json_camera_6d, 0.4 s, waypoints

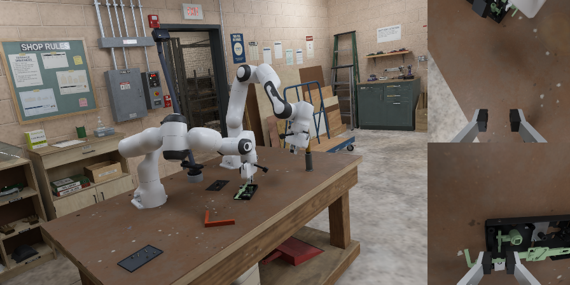R 202 216 1720, 8 99 10, -39 12 -91, 18. L 449 49 1738, -25 96 12, -24 -18 95, 28. Camera 643, -13 -97 -21
{"right": {"position": [0.202, 0.216, 1.720], "rotation": [0.920, -0.034, -0.391, -0.385, 0.120, -0.915], "gripper": 0.018}, "left": {"position": [0.449, 0.049, 1.738], "rotation": [-0.937, -0.214, -0.275, -0.239, -0.179, 0.954], "gripper": 0.028}}

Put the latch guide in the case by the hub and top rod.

{"right": {"position": [0.203, 0.221, 1.721], "rotation": [0.919, -0.034, -0.393, -0.389, 0.093, -0.917], "gripper": 0.013}, "left": {"position": [0.449, 0.048, 1.738], "rotation": [-0.937, -0.214, -0.275, -0.239, -0.179, 0.954], "gripper": 0.028}}
